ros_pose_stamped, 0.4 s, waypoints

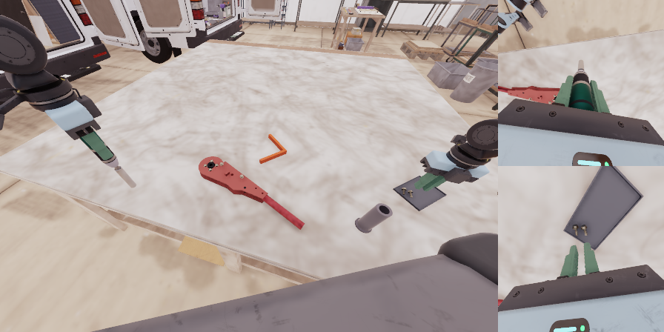R 398 -615 76, 1 2 -100, -49 -87 -2, 13. L 541 279 247, 0 0 -100, 74 68 0, 30. Base. Head -10 49. Camera 201 -14 519, 64 -11 -76, -18 -98 0
right_pose: {position: {x: 0.3983, y: -0.6154, z: 0.0759}, orientation: {x: -0.968, y: 0.251, z: -0.001, w: 0.011}}
right_gripper: {position: 0.0127}
left_pose: {position: {x: 0.5412, y: 0.2787, z: 0.2474}, orientation: {x: -0.403, y: -0.915, z: 0.000, w: 0.002}}
left_gripper: {position: 0.0302}
base: {forward: 0.0000, left: 0.0000, turn_left: 0.000}
head: {pan: -0.176, tilt: 0.857}

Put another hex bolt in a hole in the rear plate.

right_pose: {position: {x: 0.3938, y: -0.6286, z: 0.0408}, orientation: {x: -0.977, y: 0.213, z: -0.003, w: 0.001}}
right_gripper: {position: 0.0116}
left_pose: {position: {x: 0.5411, y: 0.2786, z: 0.2482}, orientation: {x: -0.403, y: -0.915, z: 0.000, w: 0.002}}
left_gripper: {position: 0.0000}
base: {forward: 0.0001, left: 0.0002, turn_left: 0.000}
